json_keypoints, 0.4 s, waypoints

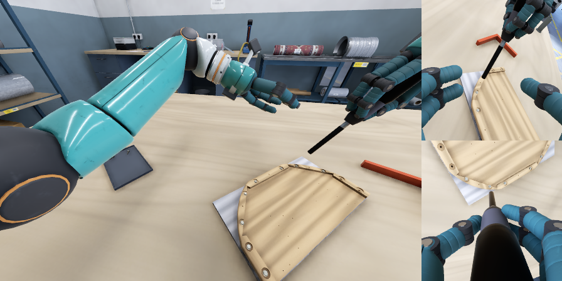R 511 -228 180, -5 45 -89, -34 83 44, 19, tips 0 -17 144, 12 19 146, -12 19 145. L 518 -79 177, 1 -90 -43, -89 -20 41, 62, tips 0 40 139, 12 -39 140, -12 -39 140. Base. Head 12 36. Camera 194 18 297, 79 16 -59, 20 -98 0
{"right": {"points": [517.1, -282.4, 287.0, 517.7, -244.0, 171.7, 504.6, -211.7, 188.9], "thumb": [0.0, -17.3, 144.5], "index": [11.5, 18.7, 146.4], "middle": [-11.5, 18.6, 145.4]}, "left": {"points": [516.6, 30.0, 228.4, 481.0, -86.8, 194.1, 554.3, -70.2, 160.5], "thumb": [0.0, 40.2, 138.6], "index": [11.5, -39.2, 140.1], "middle": [-11.5, -39.3, 140.1]}, "base": [0.0, 0.0, 0.000], "head": [0.205, 0.629]}

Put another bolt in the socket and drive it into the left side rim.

{"right": {"points": [534.1, -203.5, 314.1, 537.5, -155.1, 203.7, 518.4, -142.6, 211.2], "thumb": [0.0, 11.1, 128.9], "index": [11.5, -8.1, 134.5], "middle": [-11.5, -2.1, 136.4]}, "left": {"points": [538.4, 109.8, 236.6, 518.3, -4.2, 185.1, 562.3, 40.4, 133.3], "thumb": [0.0, 39.2, 137.6], "index": [11.5, -38.8, 139.5], "middle": [-11.5, -38.3, 139.1]}, "base": [0.0, -0.2, 0.000], "head": [0.204, 0.629]}
